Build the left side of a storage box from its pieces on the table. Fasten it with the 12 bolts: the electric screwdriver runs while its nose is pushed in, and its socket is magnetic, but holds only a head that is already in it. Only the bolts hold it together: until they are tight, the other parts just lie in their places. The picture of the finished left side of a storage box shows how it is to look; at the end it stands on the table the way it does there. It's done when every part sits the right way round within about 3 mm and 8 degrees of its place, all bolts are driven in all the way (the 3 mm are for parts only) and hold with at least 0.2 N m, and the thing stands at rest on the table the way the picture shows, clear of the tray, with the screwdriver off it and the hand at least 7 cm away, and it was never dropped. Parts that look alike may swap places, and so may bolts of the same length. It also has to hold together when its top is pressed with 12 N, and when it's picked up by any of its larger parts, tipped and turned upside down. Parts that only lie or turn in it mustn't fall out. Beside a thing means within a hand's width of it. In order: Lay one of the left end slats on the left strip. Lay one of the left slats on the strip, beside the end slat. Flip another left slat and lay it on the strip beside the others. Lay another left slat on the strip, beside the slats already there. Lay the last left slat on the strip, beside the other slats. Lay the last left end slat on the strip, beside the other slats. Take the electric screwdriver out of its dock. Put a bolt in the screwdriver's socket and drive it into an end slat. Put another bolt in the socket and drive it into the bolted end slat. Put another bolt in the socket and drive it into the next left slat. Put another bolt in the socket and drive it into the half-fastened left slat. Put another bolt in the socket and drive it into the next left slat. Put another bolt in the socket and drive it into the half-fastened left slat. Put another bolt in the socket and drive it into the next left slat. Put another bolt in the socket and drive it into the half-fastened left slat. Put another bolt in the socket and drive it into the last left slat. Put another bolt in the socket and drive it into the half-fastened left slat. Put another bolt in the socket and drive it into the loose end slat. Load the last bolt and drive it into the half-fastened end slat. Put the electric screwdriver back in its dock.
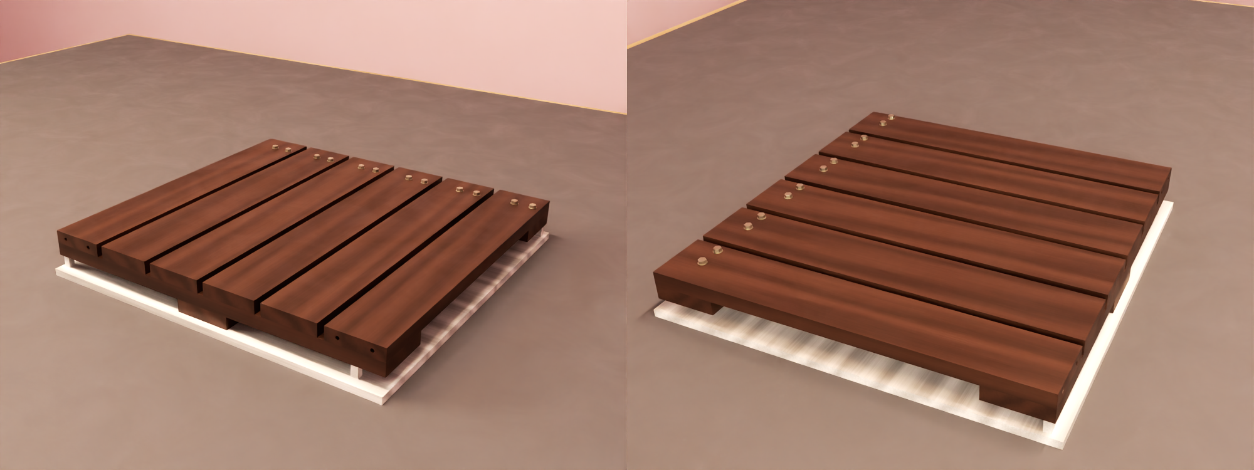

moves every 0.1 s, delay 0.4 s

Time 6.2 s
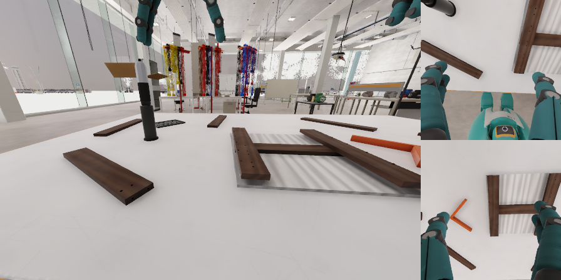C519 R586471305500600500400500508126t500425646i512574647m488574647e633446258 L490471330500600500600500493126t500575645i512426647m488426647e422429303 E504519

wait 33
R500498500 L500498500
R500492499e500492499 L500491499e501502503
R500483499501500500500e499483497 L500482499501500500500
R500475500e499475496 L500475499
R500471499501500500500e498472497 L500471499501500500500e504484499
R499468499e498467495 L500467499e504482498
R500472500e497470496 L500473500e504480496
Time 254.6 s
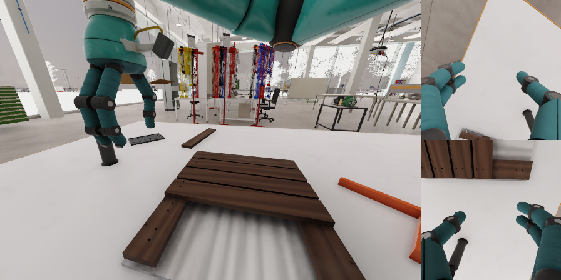C520 R464516310500600501484501401079t500452645i512547646m488548646e534471330 L353516289500600500477500597079t500549645i512452647m488452646e377441220 E470520

B522525507
B517520505
B512513503
B506506502
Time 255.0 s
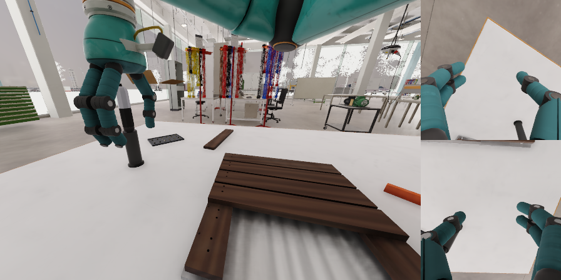C520 R465517311500600501484501401079t500452645i512547646m488548646e536472331 L354517290500600500477500597079t500549645i512452647m488452646e379442221 E470520

hold
hold
hold
hold
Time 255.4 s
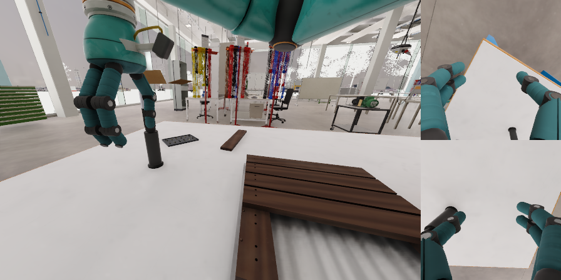C520 R466514309500600501484501401079t500452645i512547646m488548646e536469329 L355515287500600500477500597079t500549645i512452647m488452646e380439219 E470520

hold
hold
hold
hold
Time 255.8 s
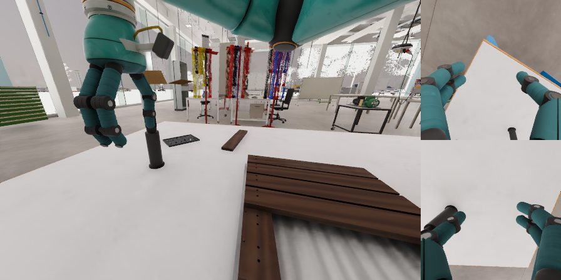C520 R467514308500600501484501401079t500452645i512547646m488548646e537469329 L356514287500600500477500597079t500549645i512452647m488452646e380439219 E470520

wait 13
R501500501
R504501504500498500500
R508503509500495500500m500499500
R515506518500490500500
R521508527500486500500t500501500i500499500m500498500
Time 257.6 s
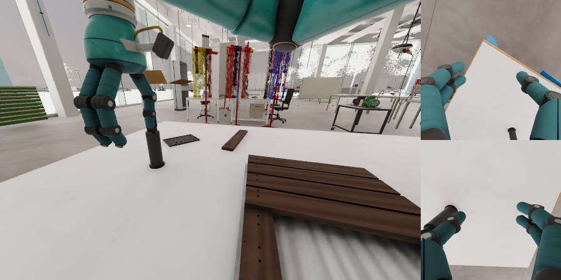C520 R467516307500600501485501401079t500452645i512547646m488548646e537471329 L356516285500600500475500597079t500549645i512452647m488452646e382441217 E470520

R527509534500482500500
R530509538500480500500
R533510538500479500500t500504500i500497500m500497500
R534511537500479500500t500507500i500494500m500494500
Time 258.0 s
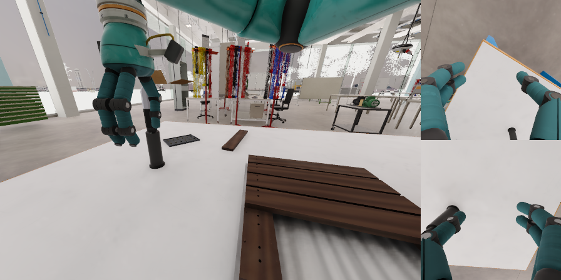C520 R471517312500600501493501400079t500452645i512547646m488548646e542471330 L356516285500600500475500597079t500549645i512452647m488452646e382441217 E470520

R533511538500479500500t500512500i500490500m500490500
R532511539500478500500t500500501i500499500m500499500
R532511538500478500500t500496500
R533512537501479499500t500495500i500503500
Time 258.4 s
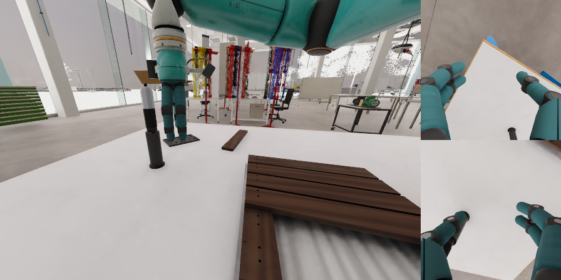C520 R483521327500600500522500403076t500453645i512546646m488546646e557472331 L356516285500600500475500597079t500549645i512452647m488452646e382441217 E470520

R533512538501479500500
R533511538500479500500t500501500i500499500m500500501
R533511538500478500500m500499500
R532511538501479500500m500499500
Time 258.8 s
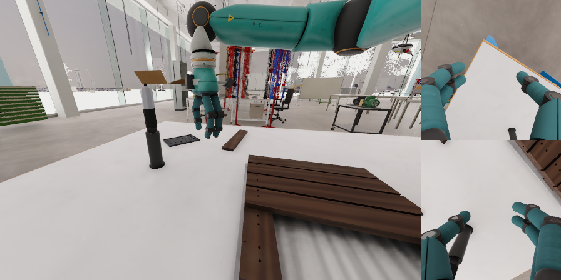C520 R497526344500600500552500415067t500458646i512542646m488541646e570473330 L356516285500600500475500597079t500549645i512452647m488452646e382441217 E470520

R529510535501481500500t500504500i500497500m500496500
R525508529501484500500t500501500i500499500m500499500
R517507521500488500500
R511505513500492500500
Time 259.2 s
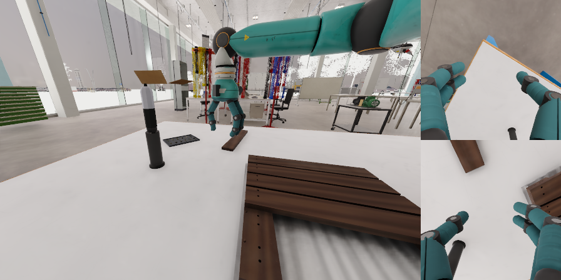C520 R512531361500600499576499435069t500456646i512542646m488543647e578473328 L356516285500600500475500597079t500549645i512452647m488452646e382441217 E470520

R505502506
hold
hold
hold
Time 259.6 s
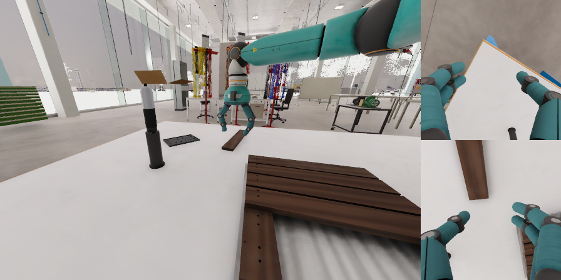C520 R522535374500600499589500455065t500458646i512541646m488541647e580474327 L356516285500600500475500597079t500549645i512452647m488452646e382441217 E470520

hold
hold
hold
hold
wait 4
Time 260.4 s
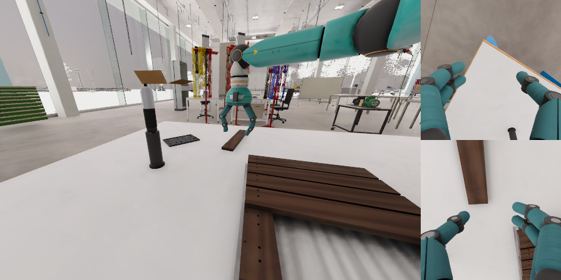C520 R523535375500600500591500458066t500458646i512541646m488541647e580474327 L356516285500600500475500597079t500549645i512452647m488452646e382441217 E470520

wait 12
R500501501
R499504503
R499508505
R499514509
R499520511
R498524512
R499525511
R499523508
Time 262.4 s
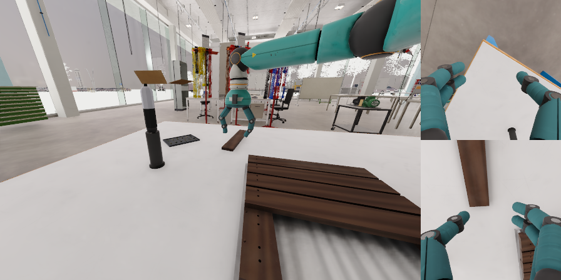C520 R523538377500600499591500458066t500458646i512541646m488541647e579475327 L356516285500600500475500597079t500549645i512452647m488452646e382441217 E470520

R499520505
R499515503
R500510501
R501506500
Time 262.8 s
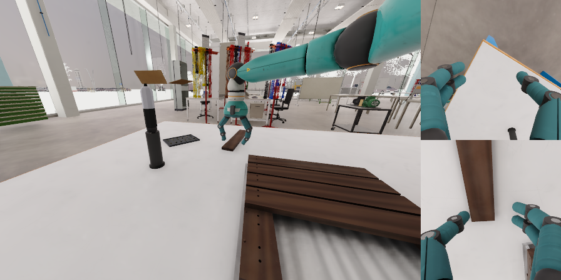C520 R522548382500600499591499458066t500458646i512541646m488541647e574480328 L356516285500600500475500597079t500549645i512452647m488452646e382441217 E470520

R501503500
Rt500501500i500501500
hold
Rm500501500
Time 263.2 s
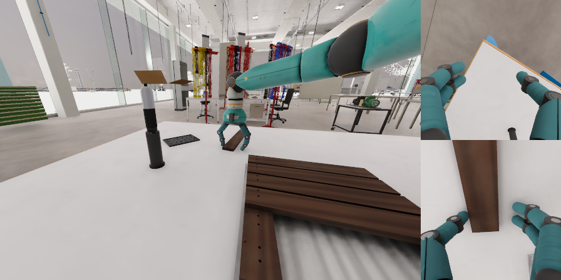C520 R522554383500600499591500458067t500457646i512541646m488541646e571483328 L356516285500600500475500597079t500549645i512452647m488452646e382441217 E470520

hold
Rt500502500
Ri500502501
Rt500501500i500500501m500500501
Rt500504500i500497500m500497500
Rt500510499i500492500m500492500
Rt500515498i500488499m500488499
Rt500512498
Rt500518496i500483497m500484497
Rt500497502i500500501m500501501
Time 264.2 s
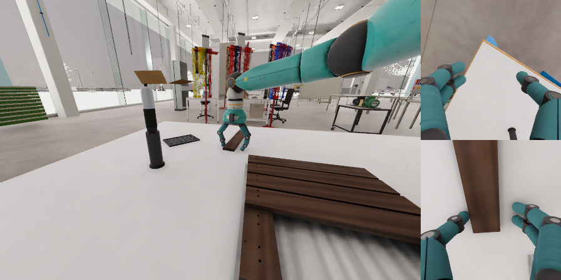C520 R522554383501600499591499458064t500459646i512540646m488540647e571483328 L356516285500600500475500597079t500549645i512452647m488452646e382441217 E470520

Rt500502500i500498500m500497500
Rt500513497i500491498m500490498
Rt500522493i500483496m500483496
Rt500520494i500484497
Rt500526490i500478494m500478494
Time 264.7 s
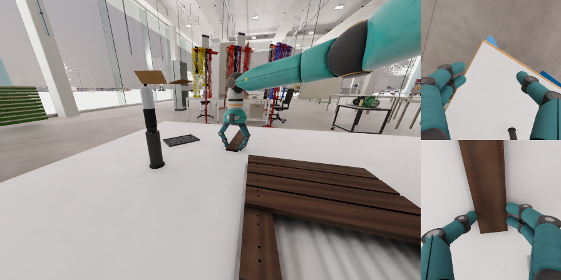C520 R522554383500600500591499458044t500470645i512531646m488532646e571483328 L356516285500600500475500597079t500549645i512452647m488452646e382441217 E470520

Rt500528489i500477494m500476494
R499501499t500530488i500475493m500474493
R497500497
R494500492500500500500m500475493
R491499487
R489499482
R487499479
R485499477
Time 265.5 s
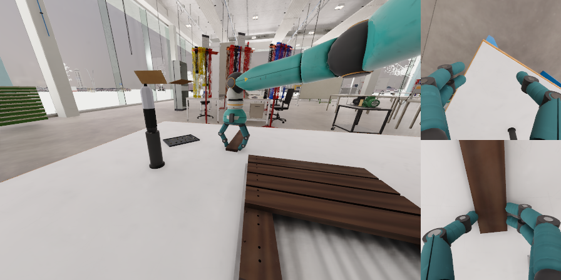C520 R522554382500600500591499458041t500472644i512529646m488530646e571483328 L356516285500600500475500597079t500549645i512452647m488452646e382441217 E470520

R484500476
R484500476
R484500476
R485500477
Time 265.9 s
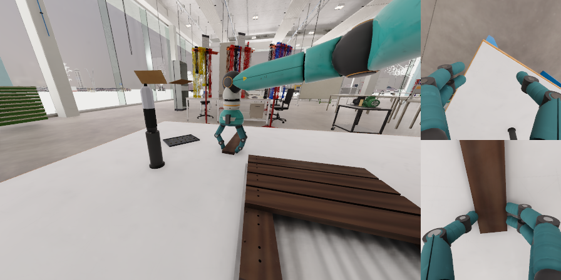C520 R518554375501600500591499458041t500472644i512529646m488530646e574483328 L356516285500600500475500597079t500549645i512452647m488452646e382441217 E470520

R487500480t500530487e498498501
R490499485t500529488i500477493m500476493
R493499491t500527489i500478493m500478494
R496500495t500514496i500489498m500489498
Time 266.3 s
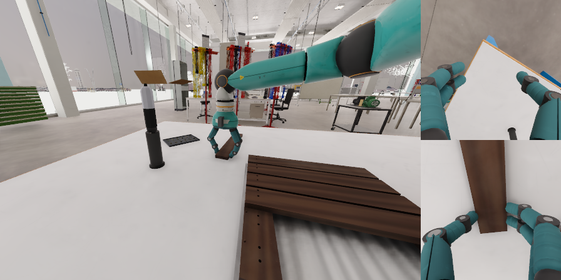C520 R511553365501600500591499458041t500472644i512529646m488530646e574483327 L356516285500600500475500597079t500549645i512452647m488452646e382441217 E470520

Rt500499500i500500501m500500501
R500498500t500498500i500502500m500501500
R500495501t500501500i500499500m500499500
R500488501t500500499i500500499m500501499
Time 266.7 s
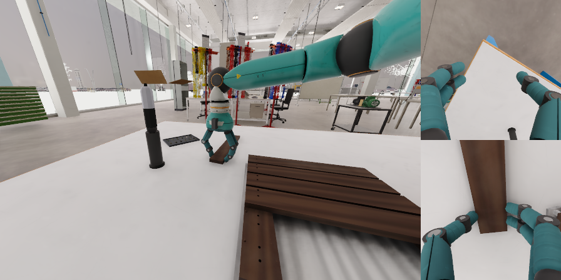C520 R506553358501600500591499458041t500472644i512529646m488530646e573483328 L356516285500600500475500597079t500549645i512452647m488452646e382441217 E470520

R500482501t500498500i500503500m500503500
R501476500t500488500i500511499m500511499
R501472500t500488501i500511500m500509500
R500471500t500492501i500507500m500505500
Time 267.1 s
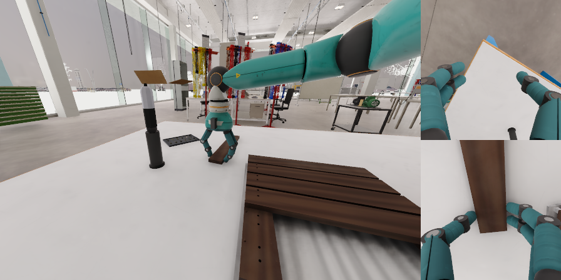C520 R506552358500600500591499458045t500469645i512531647m488532647e573483328 L356516285500600500475500597079t500549645i512452647m488452646e382441217 E470520

R499474500
R500480500
R501486500
R500492500
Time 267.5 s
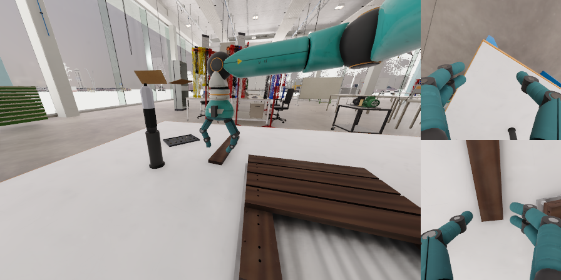C520 R506543358500600500591500458061t500461645i512539646m488540646e574478328 L356516285500600500475500597079t500549645i512452647m488452646e382441217 E470520

hold
hold
hold
hold
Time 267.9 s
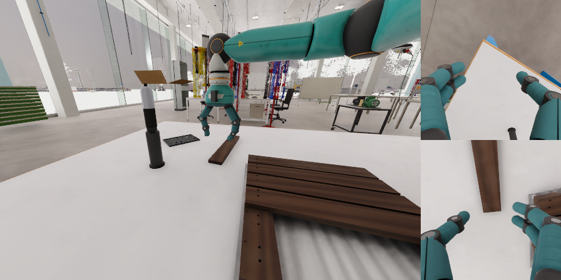C520 R506533358500600500591500458066t500458646i512541646m488541646e575474329 L356516285500600500475500597079t500549645i512452647m488452646e382441217 E470520

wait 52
R500500499500496500500
R499500497500490500500
R498501496500480500500
R498501494500471500500
